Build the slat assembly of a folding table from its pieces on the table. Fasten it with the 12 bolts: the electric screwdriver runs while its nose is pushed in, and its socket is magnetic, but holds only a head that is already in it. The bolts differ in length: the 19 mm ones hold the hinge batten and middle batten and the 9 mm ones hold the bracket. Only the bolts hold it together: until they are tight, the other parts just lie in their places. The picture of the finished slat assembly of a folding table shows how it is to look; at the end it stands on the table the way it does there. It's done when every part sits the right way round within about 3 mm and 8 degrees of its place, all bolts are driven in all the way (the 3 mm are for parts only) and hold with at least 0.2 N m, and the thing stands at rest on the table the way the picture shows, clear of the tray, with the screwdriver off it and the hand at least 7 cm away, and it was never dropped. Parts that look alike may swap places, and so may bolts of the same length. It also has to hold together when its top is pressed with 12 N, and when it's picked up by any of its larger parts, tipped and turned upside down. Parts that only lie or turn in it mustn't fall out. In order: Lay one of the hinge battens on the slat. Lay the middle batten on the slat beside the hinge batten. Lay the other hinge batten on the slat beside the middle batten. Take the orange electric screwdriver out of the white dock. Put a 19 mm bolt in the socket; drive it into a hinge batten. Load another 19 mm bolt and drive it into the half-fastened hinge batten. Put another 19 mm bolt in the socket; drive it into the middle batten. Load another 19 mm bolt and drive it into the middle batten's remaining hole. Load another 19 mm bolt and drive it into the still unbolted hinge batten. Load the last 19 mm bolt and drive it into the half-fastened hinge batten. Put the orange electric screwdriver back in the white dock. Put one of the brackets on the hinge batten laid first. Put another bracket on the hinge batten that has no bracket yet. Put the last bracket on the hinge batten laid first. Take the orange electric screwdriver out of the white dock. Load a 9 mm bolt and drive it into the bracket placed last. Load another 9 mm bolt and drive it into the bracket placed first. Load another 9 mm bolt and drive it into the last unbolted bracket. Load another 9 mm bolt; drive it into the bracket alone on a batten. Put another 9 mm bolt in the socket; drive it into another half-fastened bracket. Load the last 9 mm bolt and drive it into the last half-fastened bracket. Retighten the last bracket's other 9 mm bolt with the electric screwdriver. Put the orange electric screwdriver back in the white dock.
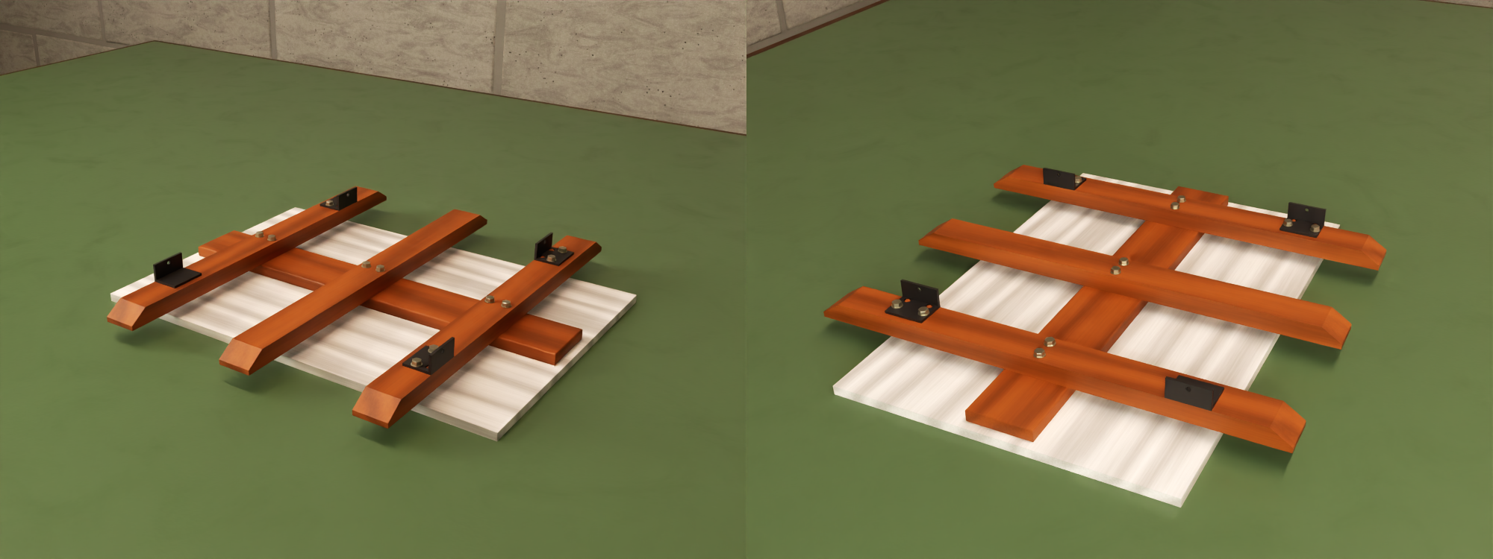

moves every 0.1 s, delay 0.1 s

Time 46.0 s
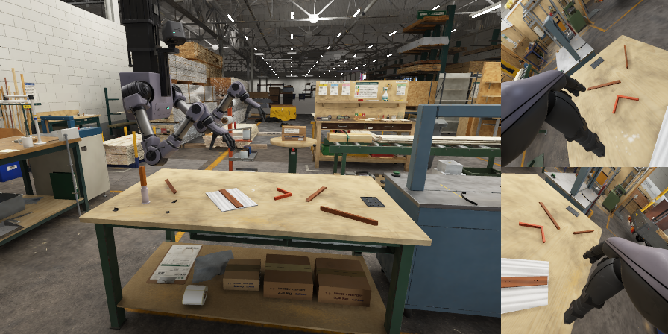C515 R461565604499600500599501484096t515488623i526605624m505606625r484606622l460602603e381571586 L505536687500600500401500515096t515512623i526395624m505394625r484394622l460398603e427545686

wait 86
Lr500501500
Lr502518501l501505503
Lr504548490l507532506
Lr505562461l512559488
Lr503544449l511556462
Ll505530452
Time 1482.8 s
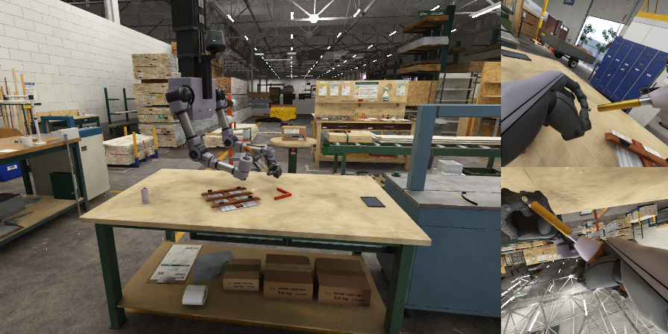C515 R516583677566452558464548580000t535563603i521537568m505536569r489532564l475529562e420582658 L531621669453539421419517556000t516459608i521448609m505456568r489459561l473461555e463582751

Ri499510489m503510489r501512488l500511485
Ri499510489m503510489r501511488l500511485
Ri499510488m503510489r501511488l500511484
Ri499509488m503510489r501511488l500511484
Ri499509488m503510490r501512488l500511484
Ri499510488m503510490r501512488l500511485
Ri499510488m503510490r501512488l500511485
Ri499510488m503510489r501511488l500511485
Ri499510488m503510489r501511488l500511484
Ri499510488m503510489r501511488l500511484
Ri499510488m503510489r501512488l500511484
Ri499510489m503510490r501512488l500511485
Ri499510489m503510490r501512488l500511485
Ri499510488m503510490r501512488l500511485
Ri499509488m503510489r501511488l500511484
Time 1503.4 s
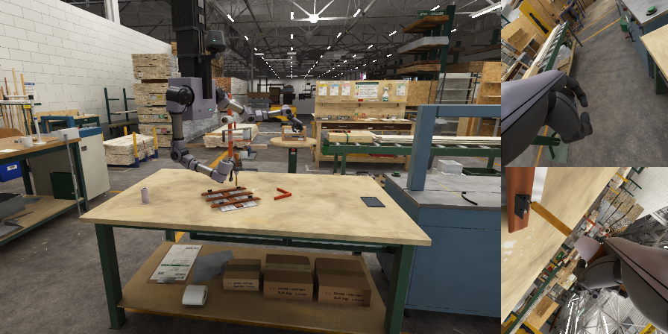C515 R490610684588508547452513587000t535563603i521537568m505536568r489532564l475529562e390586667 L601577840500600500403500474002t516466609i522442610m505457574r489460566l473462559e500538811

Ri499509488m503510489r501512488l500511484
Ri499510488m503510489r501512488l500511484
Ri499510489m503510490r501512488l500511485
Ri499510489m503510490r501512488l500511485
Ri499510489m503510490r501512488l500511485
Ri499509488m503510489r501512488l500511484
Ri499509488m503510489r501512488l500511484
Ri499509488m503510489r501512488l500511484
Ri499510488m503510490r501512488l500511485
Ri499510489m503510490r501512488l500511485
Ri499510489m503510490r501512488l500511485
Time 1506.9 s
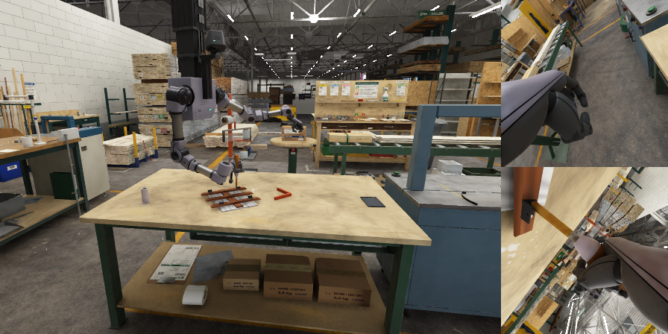C515 R490612684588508547452512587000t535563603i521537568m505536568r489532564l475529562e390586667 L601577840500600500403500474002t516466609i522442610m505457574r489460566l473462559e500538811

Ri499510488m503510490r501512488l500511485
Ri499510488m503510490r501512488l500511485
Ri499510488m503510490r501512488l500511485
Ri499510488m503510489r501512488l500511484
Ri499510488m503510489r501512488l500511484
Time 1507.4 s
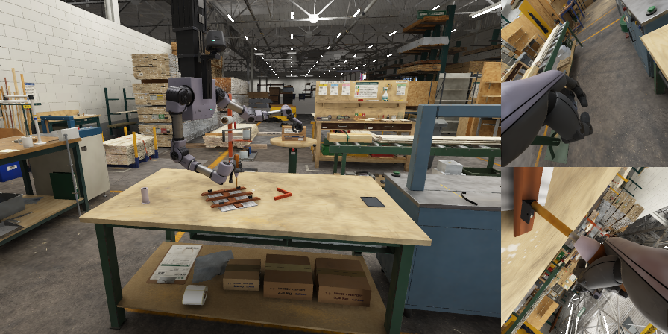C515 R490612684588509547452513587000t535563603i521537568m505536569r489532564l475529562e390586667 L601578840500600500403500474002t516466609i522442610m505457574r489460566l473462559e500538811

Ri499510488m503510489r501512488l500511485
Ri499510489m503510490r501512488l500511485
Ri499510489m503510490r501512488l500511485
Ri499510488m503510490r502512488l500511484
Ri499509488m503510489r502512488l500511484
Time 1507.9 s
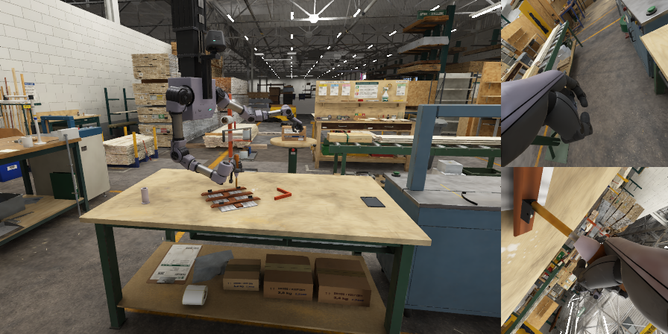C515 R490612684588508547452513587000t535563603i521537568m505536568r489532564l475529562e390586667 L601577840500600500403500474002t516466609i522442610m505457574r489460566l473462559e500538811

Ri499509488m503510489r502512488l500511485
Ri499510488m503510490r502512488l500511485
Ri499510489m503510490r502512488l500511485
Ri499510489m503510490r502512488l500511485
Ri499510488m503510489r502512488l500511484
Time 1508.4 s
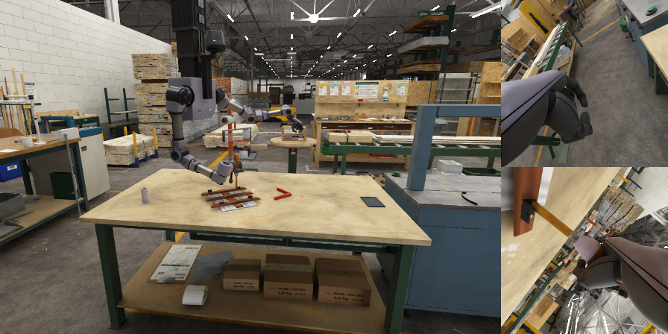C515 R490612684588508547452513587000t535563603i521537568m505536569r489532564l475529562e390586667 L601577840500600500403500474002t516466609i522442610m505457574r489460566l473462559e500538811

Ri499509488m503510489r502512488l500511484
Ri499509488m503510489r502512488l500511485
Ri499510488m503510490r502512488l500511485
Ri499510489m503510490r502512488l500511485
Ri499510489m503510490r502512488l500511485
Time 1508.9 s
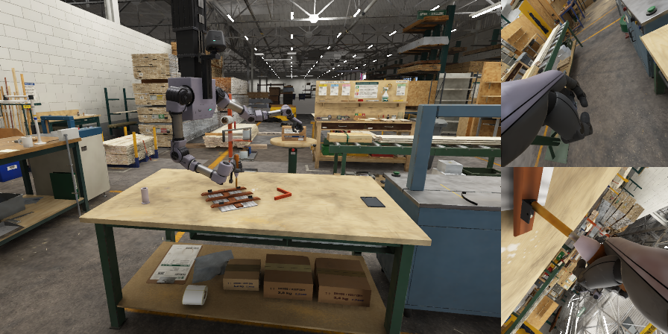C515 R490612684588508547452513587000t535563603i521537568m505536568r489532564l475529562e390586667 L601577841500600500403500474002t516466609i522442610m505457574r489460566l473462559e500538811

Ri499510488m503510490r502512488l500511484
Ri499509488m503510489r502512488l500511484
Ri499509488m503510489r502512488l500511485
Ri499510488m503510489r502512488l500511485
Ri499510489m503510490r502512488l500511485
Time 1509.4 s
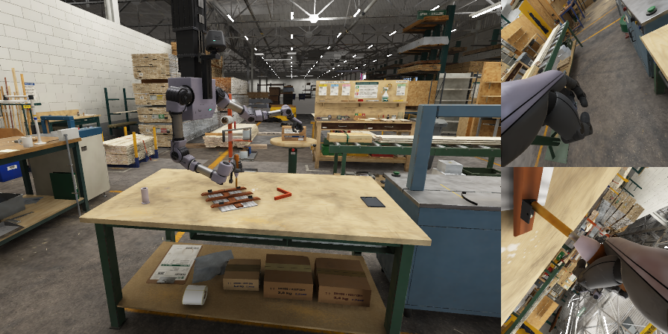C515 R490612684588508547452513587000t535563603i521537568m505536568r489532564l475529562e390586667 L601577840500600500403500474002t516466609i522442610m505457574r489460566l473462559e500538811

Ri499510489m503510490r502512488l500511485
Ri499510488m503510490r502512488l500511484
Ri499509488m503510489r502512488l500511484
Ri499509488m503510489r502512488l500511485
Ri499510488m503510490r502512488l500511485
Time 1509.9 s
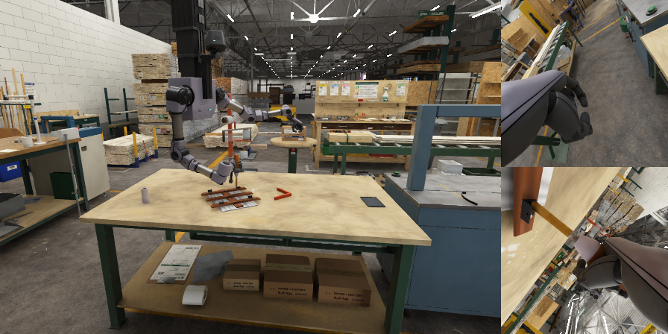C515 R490612684588508547452513587000t535563603i521537568m505536568r489532564l475529562e390586667 L601577840500600500403500474002t516466609i522442610m505457574r489460566l473462559e500538811

Ri499510489m503510490r502512488l500511485
Ri499510489m503510490r502512488l500511484
Ri499510488m503510489r502512488l500511484
Ri499509488m503510489r502512488l500511485
Ri499509488m503510489r502512488l500511485
